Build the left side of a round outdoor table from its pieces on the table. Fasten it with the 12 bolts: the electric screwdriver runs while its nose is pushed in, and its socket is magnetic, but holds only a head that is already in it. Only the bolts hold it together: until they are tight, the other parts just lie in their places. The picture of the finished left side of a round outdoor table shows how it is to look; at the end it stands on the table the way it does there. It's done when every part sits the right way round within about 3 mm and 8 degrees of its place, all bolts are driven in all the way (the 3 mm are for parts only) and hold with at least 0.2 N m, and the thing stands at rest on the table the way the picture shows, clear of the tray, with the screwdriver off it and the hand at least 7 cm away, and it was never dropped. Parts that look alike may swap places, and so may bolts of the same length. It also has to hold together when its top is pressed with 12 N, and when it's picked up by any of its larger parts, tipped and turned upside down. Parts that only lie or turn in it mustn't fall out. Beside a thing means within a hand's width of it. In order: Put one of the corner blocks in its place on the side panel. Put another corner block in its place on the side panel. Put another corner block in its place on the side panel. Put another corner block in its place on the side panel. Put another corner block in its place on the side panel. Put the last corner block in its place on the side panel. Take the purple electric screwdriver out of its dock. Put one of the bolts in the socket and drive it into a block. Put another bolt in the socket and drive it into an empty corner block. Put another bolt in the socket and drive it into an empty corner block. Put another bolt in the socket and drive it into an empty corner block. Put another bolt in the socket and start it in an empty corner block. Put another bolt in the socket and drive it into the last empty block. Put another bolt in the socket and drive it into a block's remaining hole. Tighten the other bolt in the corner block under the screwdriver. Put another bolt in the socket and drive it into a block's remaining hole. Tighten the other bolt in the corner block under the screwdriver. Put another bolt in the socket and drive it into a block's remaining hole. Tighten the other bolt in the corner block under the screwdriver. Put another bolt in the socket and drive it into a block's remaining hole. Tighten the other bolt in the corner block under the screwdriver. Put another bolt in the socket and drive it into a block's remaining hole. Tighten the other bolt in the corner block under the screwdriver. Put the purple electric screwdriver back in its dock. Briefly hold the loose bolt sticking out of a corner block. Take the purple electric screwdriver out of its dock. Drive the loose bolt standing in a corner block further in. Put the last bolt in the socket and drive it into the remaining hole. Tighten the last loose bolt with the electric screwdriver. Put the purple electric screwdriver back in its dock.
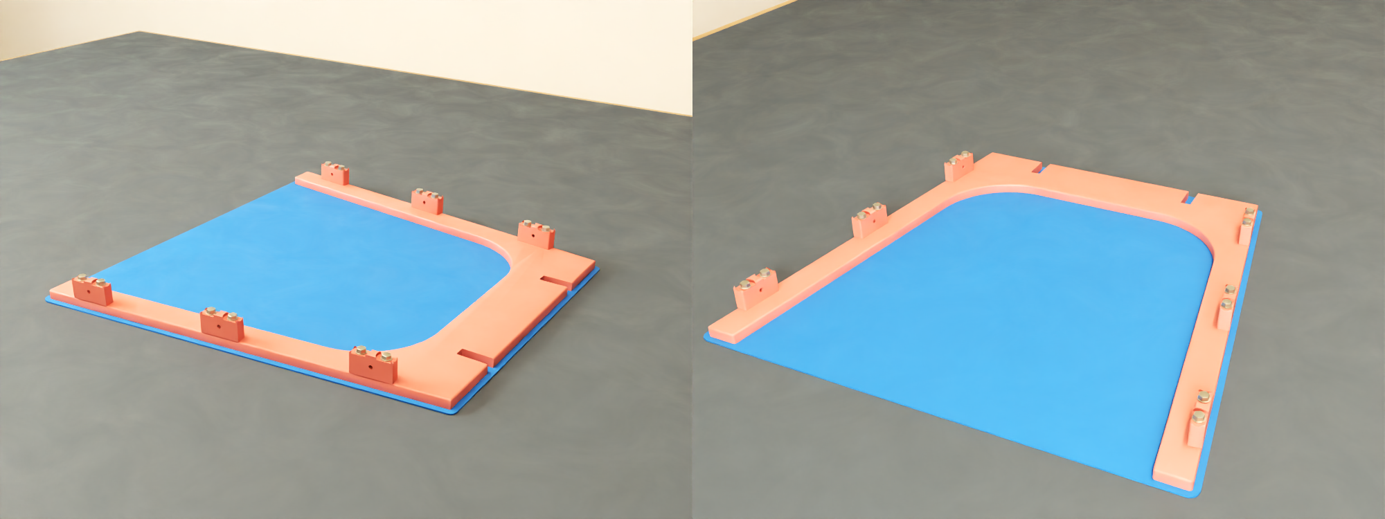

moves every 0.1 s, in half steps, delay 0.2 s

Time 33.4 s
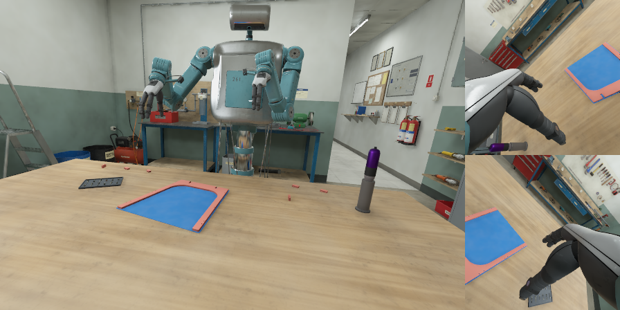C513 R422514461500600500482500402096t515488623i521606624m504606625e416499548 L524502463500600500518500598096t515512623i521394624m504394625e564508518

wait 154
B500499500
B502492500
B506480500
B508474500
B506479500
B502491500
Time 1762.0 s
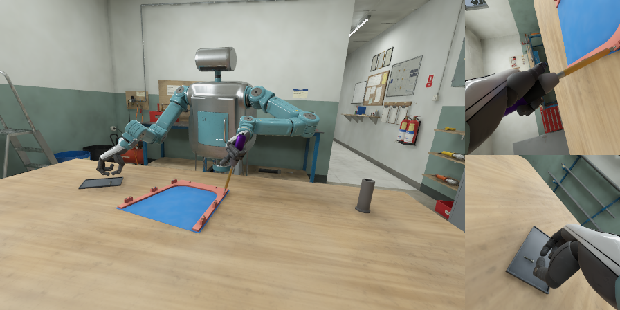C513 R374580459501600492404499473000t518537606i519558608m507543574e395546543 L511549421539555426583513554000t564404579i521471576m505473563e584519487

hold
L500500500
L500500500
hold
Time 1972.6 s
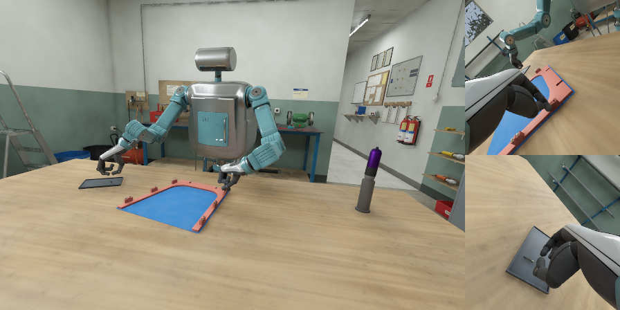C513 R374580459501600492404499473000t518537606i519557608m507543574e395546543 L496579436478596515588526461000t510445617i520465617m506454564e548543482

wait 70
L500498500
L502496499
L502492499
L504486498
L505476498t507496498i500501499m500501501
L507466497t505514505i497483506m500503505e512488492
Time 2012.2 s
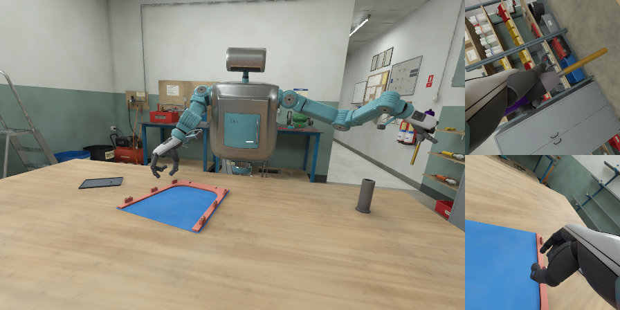C513 R442565429503600492414499449047t517512624i517588627m504560613e439542511 L700519465572544553444492583000t564404579i521465580m506470567e645515527

Rt499491498i504507498m500519501
Rt500496499m500513499
Ri501503499
Rm500506500
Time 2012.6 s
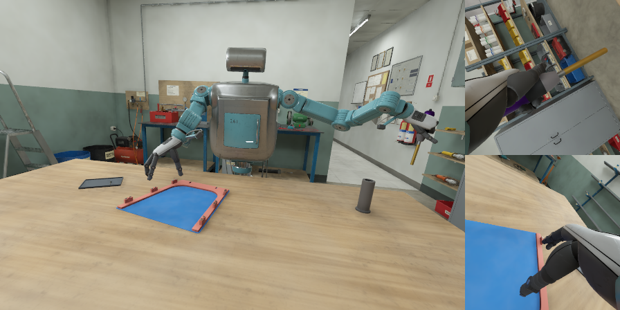C513 R442565429503600492414499449096t516490624i521604625m504600625e439542511 L700519465572544553444492582000t564404579i521465580m506470567e645515527

hold
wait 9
R503500501t500504501i500492501m500495500 L496498500
R508500503495500498500t500509501i500486501m500490500 L488500497502504504500
R515500509489500494500t499513501i500486501m500488500 L473500494506508508500
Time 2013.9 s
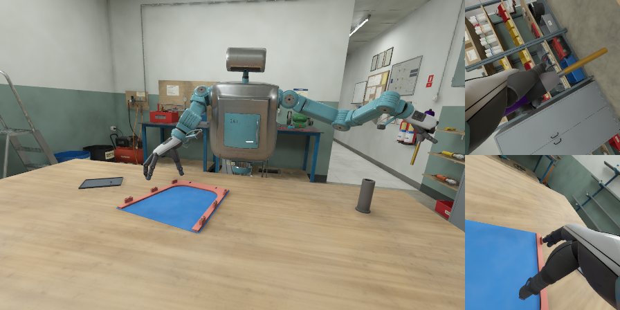C513 R442565429503600492414499449096t516489623i521604625m504605625e439542511 L700519465572544553444492583000t564404579i521465580m506470567e645515527

R522500514483498490500t499513500i500488500m500488500 L457500491508512514500
R530500517477498488500t499512500i500488500m500488500 L440502487512518517500
R538498522472498486500t500512500i500489500m500488500e486532543 L428502486513522520500
R544498526469498483500t500513500i500489500m500488500e480530548 L423502484514524522500
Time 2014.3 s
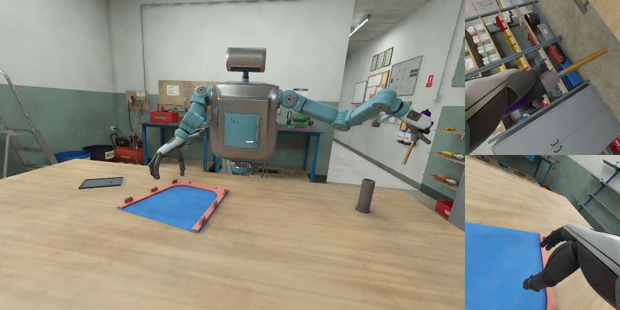C513 R447565431510598480414498448069t515504624i521586626m504590625e439548517 L691519462574546549453482586000t564404579i521465580m506470567e645515526

R548502529469496483500t500511500i500495500m500488500 L420502483515526524500
R547502527469496483500t500503500i500495500m500495500 L418504482515528524500
R547502527468498481500t500502500m500496500 L417502484514528522500
R546500525466498482500t500499500i500499500m500499500 L417502484512530521500e500488485
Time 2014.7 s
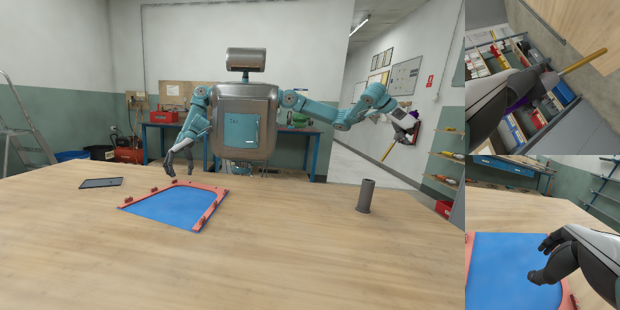C513 R457564436521588458415496447045t515517624i521576626m504576625e437555528 L674521459575553541475466591000t564404579i521465580m506470567e644514524

R546500525467496484500t501504499i500497499m500498499 L416504483510530522500e505474491
R548502525467496484500t501509499i500494499m500496499 L416506483510530522500e508460494
R548502525468498481500t501511499i500493499 L417504480507532521500e511452495
R548502525468498481500t500499501i500502501m500500501 L415504481507532521500e508454494
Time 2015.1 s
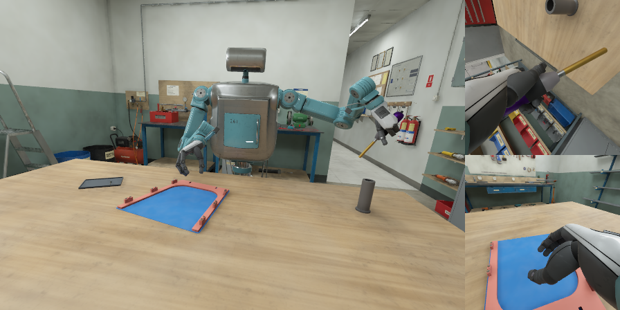C513 R468564440532572439416493447039t515520624i521572625m504574625e440561542 L656522454574560529501456590000t564404579i521465580m506470567e645509522

R547502523466498482500t499496501 L413504482505532522500e503466488
R548500525466496482500e515512553 L414502483503532523500e498482486
R550504524467496484500i500502500e506506543 L416506483503534523500
R546502521469498485500e506502534 L417504480501534522500
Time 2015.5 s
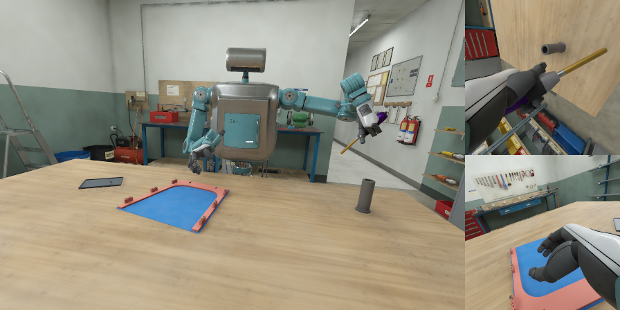C513 R479563445542550424415491447039t515520625i521574626m504574625e443565554 L638524450571569514528454584000t564404579i521465580m505470567e646502520

R539504520474498485500 L416506483500534520500e486520473
R533502516477498488500 L416504483499534518500e489506476
R523502512483498492500 L418502484497534517500
R514502507490498493500 L419504485495534518500
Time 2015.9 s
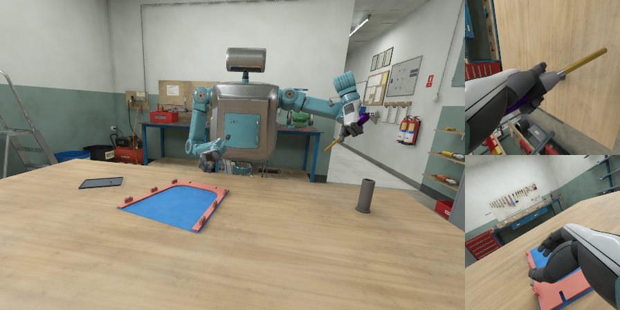C513 R488563449547529417415489448039t515520625i521574626m504574626e446566560 L620525446563578498554459573000t564404579i521466580m505470567e643506514

L419504485495534518500
L418504484495534518500
L418504482492534517500
L418506482492534517500
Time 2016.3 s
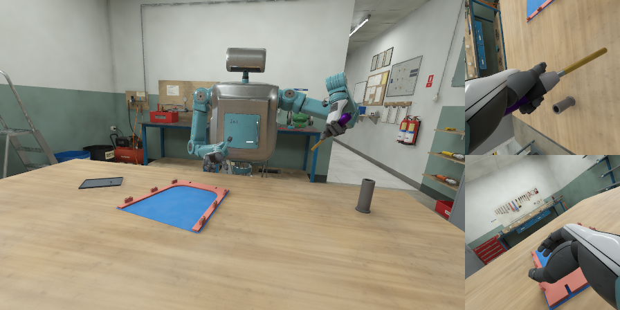C513 R490563450548525416415489448039t515520625i521574626m504574626e448567562 L602527442550584480575469558000t564404579i521466580m505470567e639511509

R500498500 L420506483489534516500
L420506483488534516500m500497492
L419506481488534516500
L419506479488532516500
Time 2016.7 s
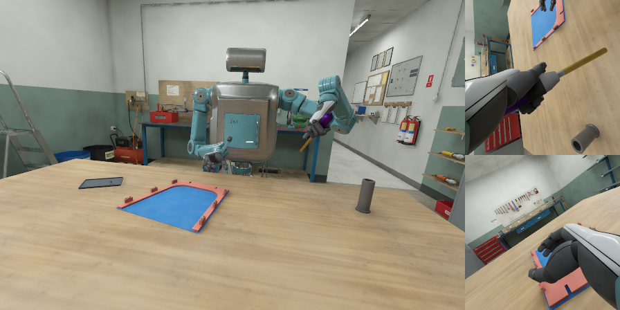C513 R490563450548525416415489448039t515520625i521574626m504574626e448567562 L584528437533587463590482539000t564404579i521466580m505470567e634518504

L418504482485532515500i500501492m499497491
L418504484485532515500
L421506485483532516500
L420508483483530516500
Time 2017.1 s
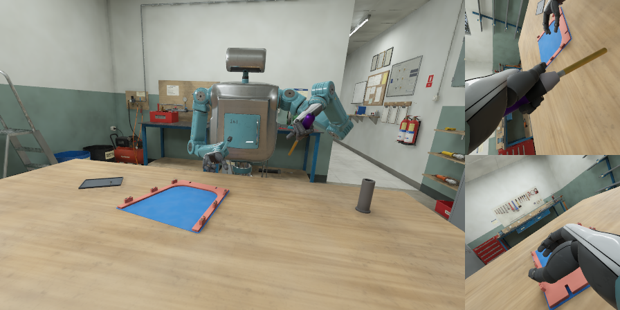C513 R490562450548525416415489448039t515520625i521574626m504574626e448567562 L565530433513584448598495517000t564404579i521466580m506471566e627524500

L418508484483530516500
L418508482480528515500
L418508484479528516500i500501492
L420506483479528518500
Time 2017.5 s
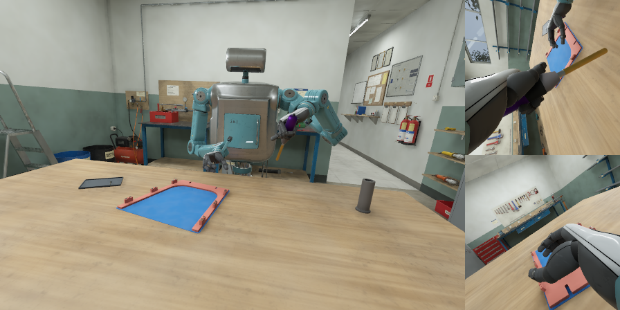C513 R490562450548525416415489448039t515520625i521574626m504574626e448567562 L546531428491577437600507495000t564404579i521466579m505471566e619531497

L420506483479528518500e448532492
L418508482479526516500
L417508480477526517500
L416508478477524517500
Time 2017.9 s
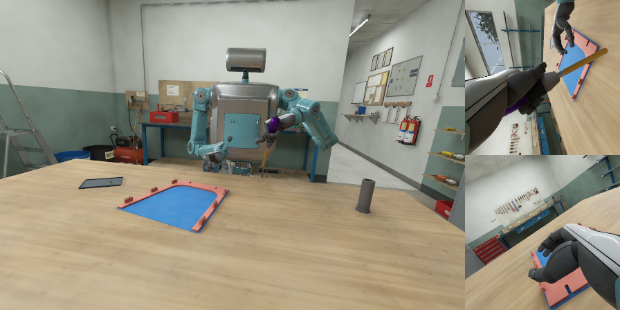C513 R490562450548525416415489448039t515520625i521574626m504574626e448566562 L528533424469563429595517473000t564404579i521467579m505471566e608538495

L416510478478524519500
L419510481478522519500
L429512483480520515500
L442514488483516512500
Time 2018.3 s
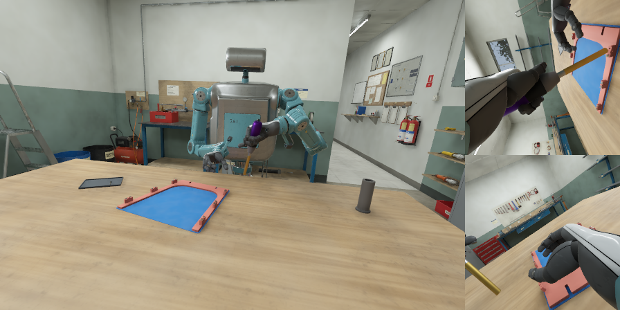C513 R490563450548525416415489448039t515520625i521574626m504574626e448566562 L509535419449545427586522454000t564404579i521467579m505471566e595542492

L458520494488510508500
L474524501495506504500
L488524503
L495520504
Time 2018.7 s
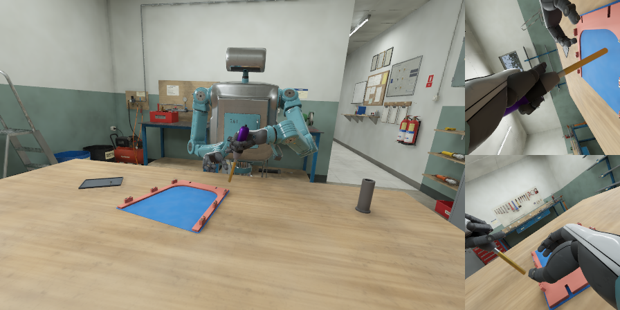C513 R490563450548525416415489448039t515520625i521574626m504574626e448566562 L499539418440535428580523444000t564404579i521467579m505471566e586545492

L499514503
L499508503
hold
hold
